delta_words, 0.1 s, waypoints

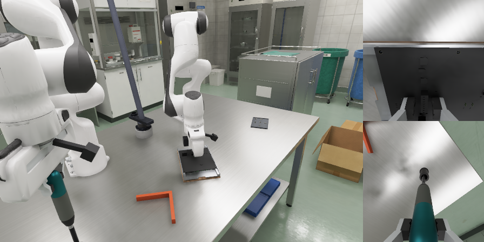R -284 286 362, 0 100 0, 3 0 -100, 31. L 34 550 870, 0 100 0, 13 0 -99, 22. Camera 585, -2 41 91, 100 5 0

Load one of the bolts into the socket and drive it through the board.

R up 26 near 1 tipright 1 close 31 L up 11 tipaway 0
